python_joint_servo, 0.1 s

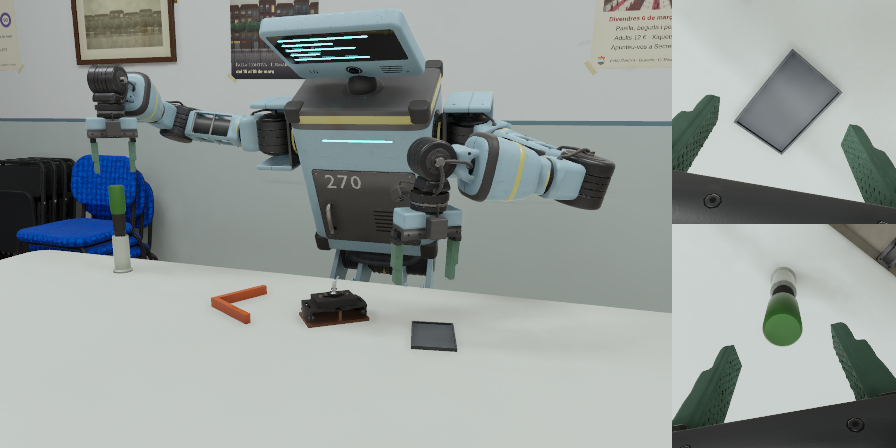R joints 110 103 -59 108 -81 109 142, 314 -575 263, 0 0 -100, -71 70 0, 70. L joints 102 47 -71 111 84 -99 98, 471 215 112, -5 -4 -100, -59 80 0, 94. Torso joints 369. Base. Camera 1408 363 397, -93 -31 -20, -32 95 0
right.servo_j([1.924, 1.798, -1.035, 1.884, -1.412, 1.909, 2.472])
right.gripper.move(0.070)
left.servo_j([1.781, 0.818, -1.244, 1.939, 1.468, -1.728, 1.718])
left.gripper.move(0.094)
torso.move(0.369)
base.move(0.000, 0.000, 0.000)

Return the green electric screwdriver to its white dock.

left.servo_j([1.779, 0.833, -1.261, 1.980, 1.403, -1.728, 1.737])
